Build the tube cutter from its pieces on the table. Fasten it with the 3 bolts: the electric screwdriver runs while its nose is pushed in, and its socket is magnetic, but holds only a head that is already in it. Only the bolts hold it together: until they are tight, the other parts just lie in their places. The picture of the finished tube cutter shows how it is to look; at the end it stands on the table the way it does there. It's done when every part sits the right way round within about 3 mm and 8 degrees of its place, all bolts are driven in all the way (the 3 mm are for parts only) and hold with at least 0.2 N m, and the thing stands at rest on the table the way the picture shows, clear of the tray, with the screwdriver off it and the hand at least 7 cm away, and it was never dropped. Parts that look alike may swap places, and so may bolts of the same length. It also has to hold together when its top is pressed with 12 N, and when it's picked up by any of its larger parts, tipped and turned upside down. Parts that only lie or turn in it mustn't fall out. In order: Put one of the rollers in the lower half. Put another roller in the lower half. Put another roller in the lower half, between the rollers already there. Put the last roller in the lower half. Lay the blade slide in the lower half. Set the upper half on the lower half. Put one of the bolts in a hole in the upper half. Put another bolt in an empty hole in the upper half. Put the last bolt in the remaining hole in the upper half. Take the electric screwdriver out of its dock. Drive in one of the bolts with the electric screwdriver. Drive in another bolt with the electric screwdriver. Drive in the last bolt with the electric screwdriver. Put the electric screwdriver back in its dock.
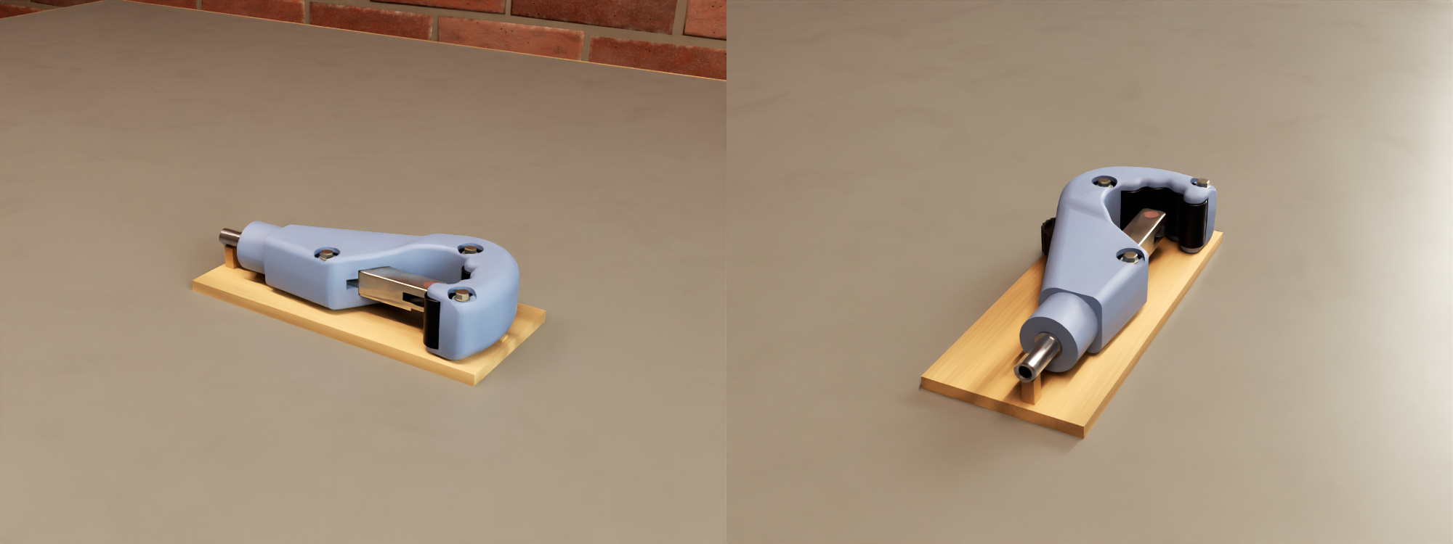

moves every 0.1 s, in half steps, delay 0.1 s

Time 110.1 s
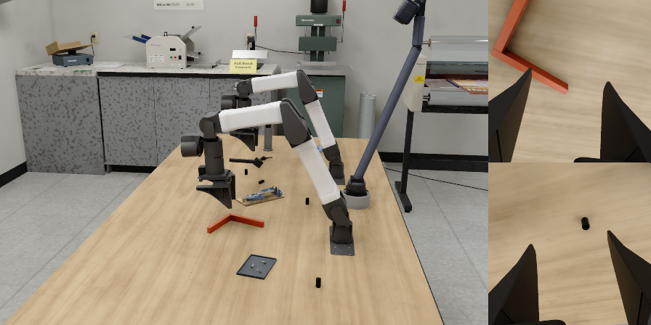C516 R511634773502600499486499401075 L489637627501600501486501401075

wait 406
R499502496498496502496 L503498504500504502500
R499506486493488508500 L508490511503514504500
R499512474487478517490 L518480519506528509500
R497520458481464526500 L527466529507546515500
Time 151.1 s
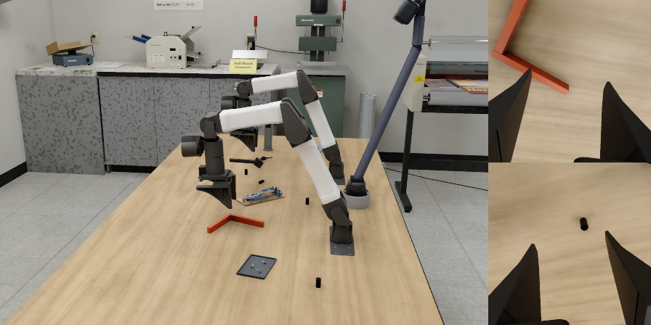C516 R510635772500600497489497401063 L490637628500600501482501402075

R496528444475450536490 L534456536508560521500
R497534437474442544500 L537452539509570525500
R503536434475438546492 L541454540507574525500
R507534435475438548500 L543458540507576525500
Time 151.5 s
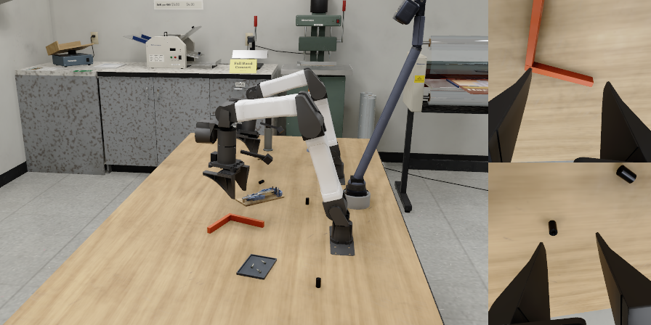C516 R510641764483597481519484403045 L495630634490599507450501414075

R511532436479440547493 L543462540506576527500
R514528442481444547500 L543464538506576529500
R518524447485450544495 L545464538506576529500
R519518453488456539500 L544466536506576529500
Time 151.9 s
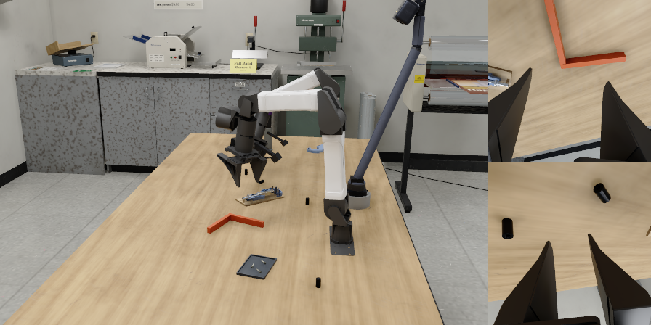C516 R511647754468586461554483418033 L502623640480597517418493443075

R518514457491462535496 L546468535505576532500
R519512461492466532500 L546472535503576532500
R517512466492468530495 L548474535503574534500
R516510468493472526500 L545478531503572534500
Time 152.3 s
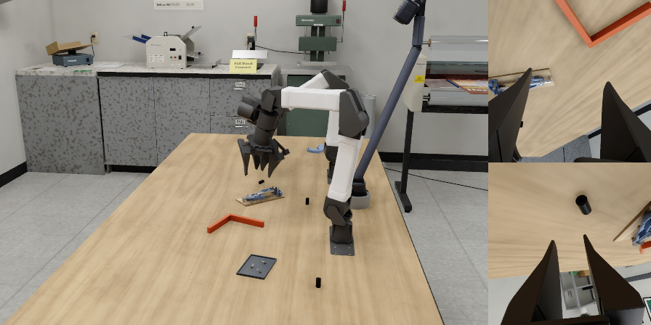C516 R514650747461577449573492432024 L510618646474592529404478483075

R515506472495476524500 L543480530503568532500
R514504479496480519500 L539482529502562530500
R511502485497486513500 L534484528504556528500
L531486522503548526500
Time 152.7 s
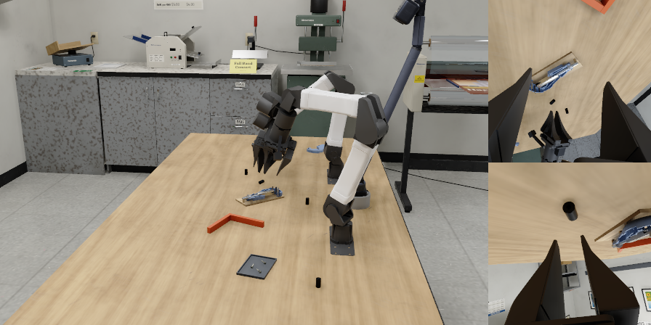C516 R516651744459571442581500442024 L517614651470586541410460519075

L531488520503544524500
L528492519503540522500
L526494517502536520500
L524494515502532518500
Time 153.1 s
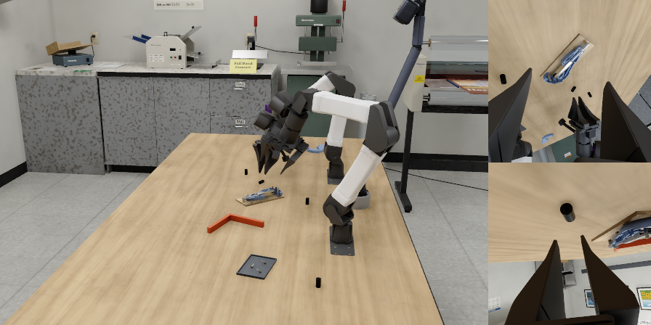C516 R516652744459570442582500443024 L522612653470582549424449539075

L521494514501528516500
L517496511502522512500
L512498508502516510500
hold
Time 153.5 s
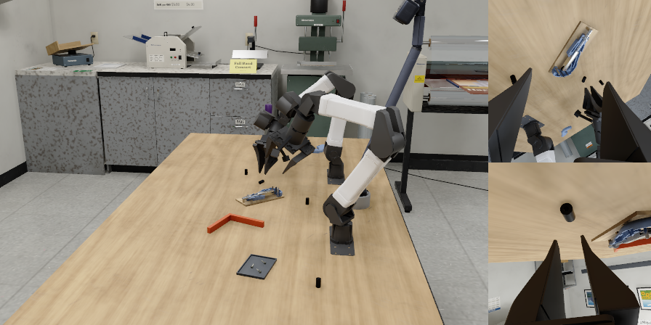C516 R516652744459570442582500443024 L525611655470579553434442548075

hold
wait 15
R503498493
R503508493498496500500
R505520495500496498500
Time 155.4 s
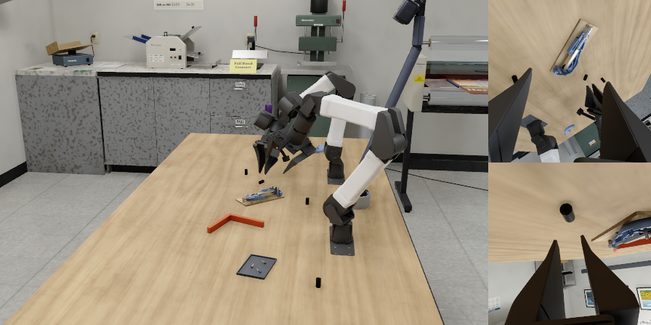C516 R517652743459570442582500443024 L525611655470579554436441550075

R505528495
R507536494499496496500
R507538494
R507538492
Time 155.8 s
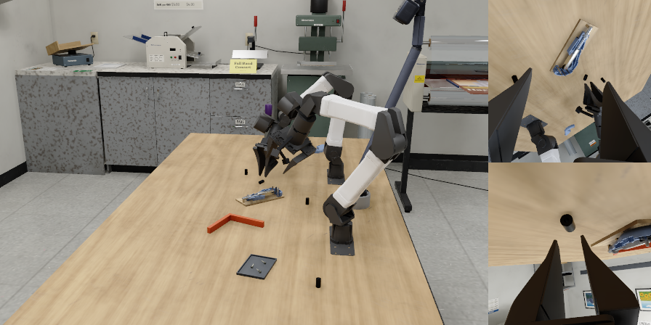C516 R517656743460571441583500444024 L525611655470579554436441550075

R505534493
R505528495
R503522495498496498500
R505516495
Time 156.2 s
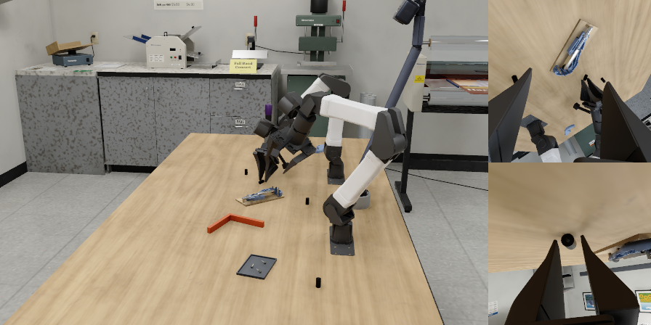C516 R517660743461571441583500444024 L525611655470579554436441550075

R507514494
R509516496499498496500
R509516496499498496476
hold
hold
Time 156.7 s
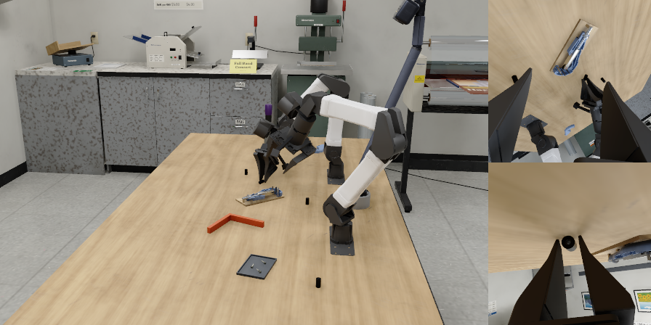C516 R517660743461570441583500445012 L525611655470579554436441550075

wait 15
R510512498
R502492498500498500500
R493470495499498504500
R493454495496500503500
R492442493496502501500
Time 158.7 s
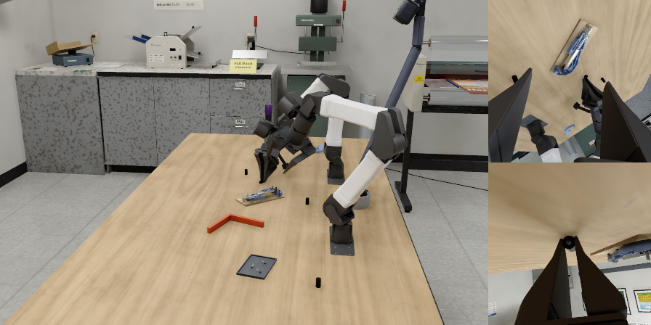C516 R517659743461571441583499445011 L525611655470579554436441550075

R496448489492506491500
R503464483490510484500
R508474478489512476500
R513480475486516470500
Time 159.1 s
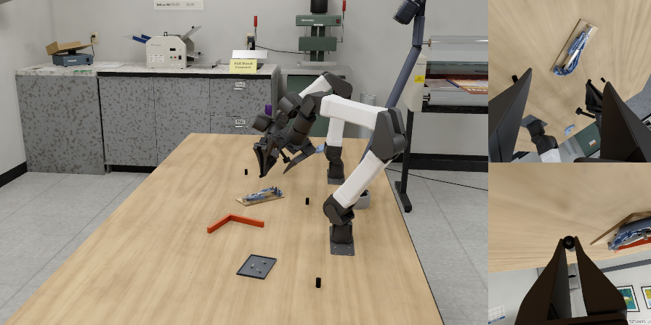C516 R518653742464571440580492441011 L525611655470579554436441550075

R515478472484522462500
R518476468482526455500
R520466461480532445500
R522460457479536439500
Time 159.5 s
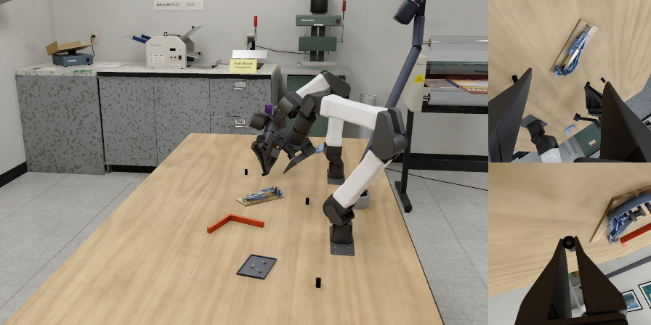C516 R521650738472574438567469433011 L525611655470579554436441550075

R523456452480540435500
R522458450484542432500
R520462451485542430500
R518466451487542429500
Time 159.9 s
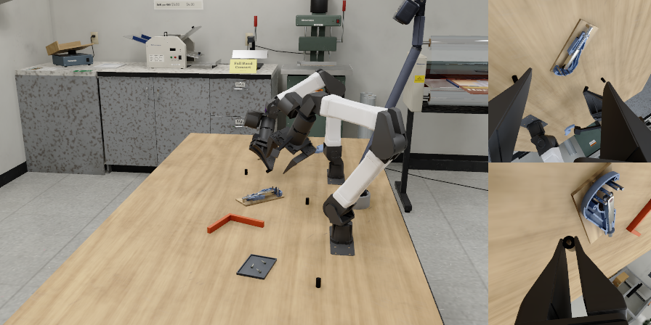C516 R525643730485576436532443425011 L525611655470579554436441550075

R515470452492544430500
R512472450494544430500
R508478451495544429500
R505484454497544429500
